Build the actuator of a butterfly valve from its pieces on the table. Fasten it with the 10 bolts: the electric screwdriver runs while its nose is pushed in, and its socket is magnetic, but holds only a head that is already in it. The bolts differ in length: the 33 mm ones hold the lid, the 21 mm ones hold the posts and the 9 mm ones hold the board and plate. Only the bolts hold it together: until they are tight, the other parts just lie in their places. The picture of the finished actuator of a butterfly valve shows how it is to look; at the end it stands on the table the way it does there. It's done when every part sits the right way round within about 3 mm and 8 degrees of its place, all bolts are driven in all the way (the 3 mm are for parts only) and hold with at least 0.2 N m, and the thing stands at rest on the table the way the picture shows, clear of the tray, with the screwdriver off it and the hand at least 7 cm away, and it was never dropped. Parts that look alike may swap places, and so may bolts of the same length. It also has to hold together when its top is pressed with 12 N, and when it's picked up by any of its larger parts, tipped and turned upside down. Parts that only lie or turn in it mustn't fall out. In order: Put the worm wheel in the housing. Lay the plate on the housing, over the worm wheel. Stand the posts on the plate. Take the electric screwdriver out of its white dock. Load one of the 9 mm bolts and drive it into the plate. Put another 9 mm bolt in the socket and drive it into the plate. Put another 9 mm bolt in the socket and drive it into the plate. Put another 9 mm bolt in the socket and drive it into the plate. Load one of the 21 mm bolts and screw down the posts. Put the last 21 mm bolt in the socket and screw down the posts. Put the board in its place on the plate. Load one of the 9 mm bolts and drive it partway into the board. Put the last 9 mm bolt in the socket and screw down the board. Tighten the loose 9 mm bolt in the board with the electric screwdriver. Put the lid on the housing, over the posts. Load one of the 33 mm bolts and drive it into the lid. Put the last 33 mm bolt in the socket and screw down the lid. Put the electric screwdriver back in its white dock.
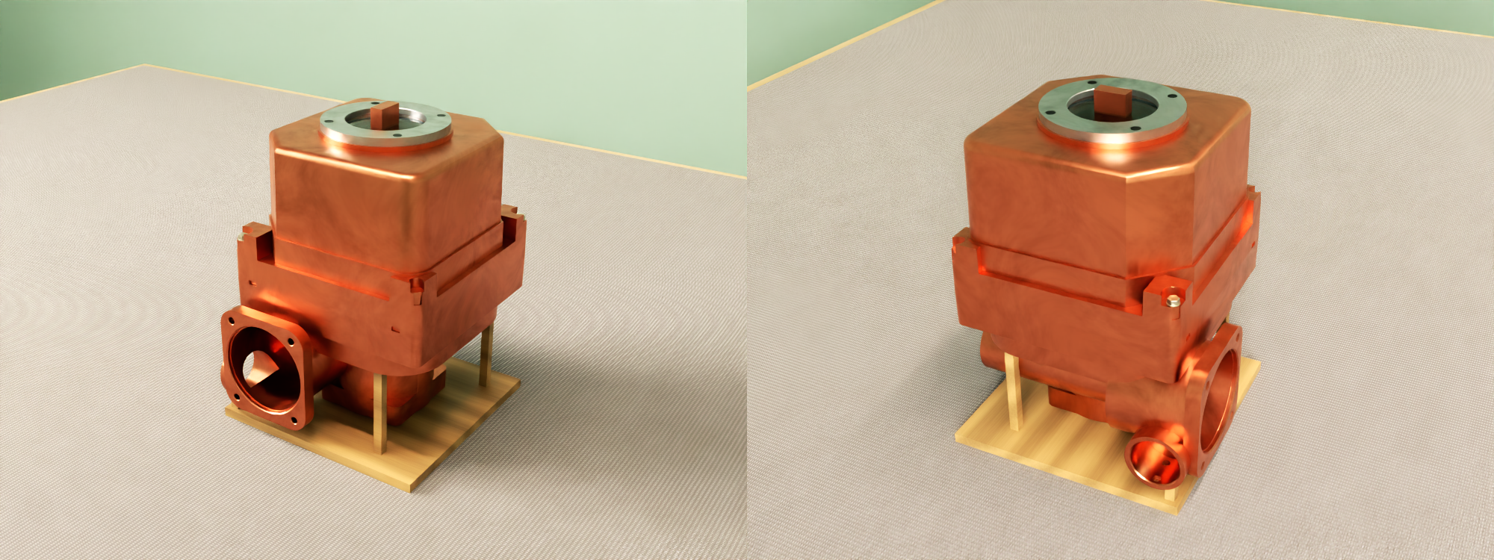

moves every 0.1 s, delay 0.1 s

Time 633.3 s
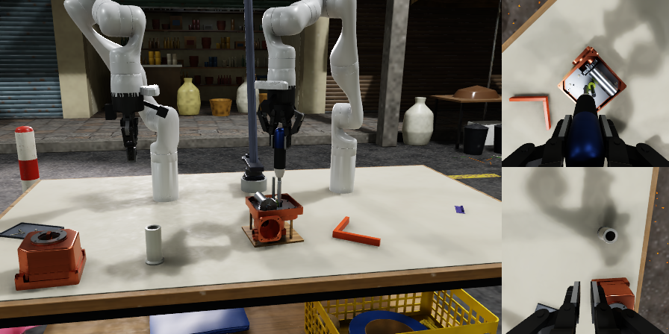C515 R426569516503600499516498401012e382476580 L519566543500600497412501548032e564469606

hold
hold
L501505500
hold
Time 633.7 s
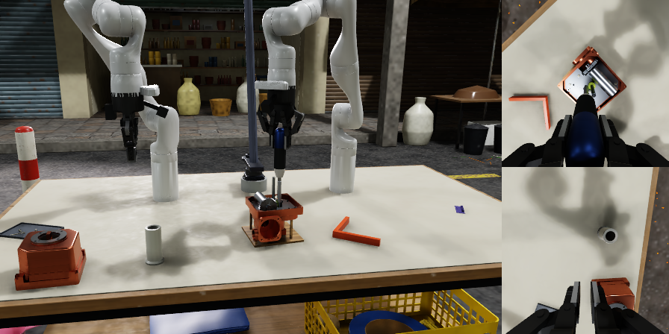C515 R426569516503600499516498401012e382476580 L519567543500600497412501547032e564469606

hold
L500504500
hold
hold
hold
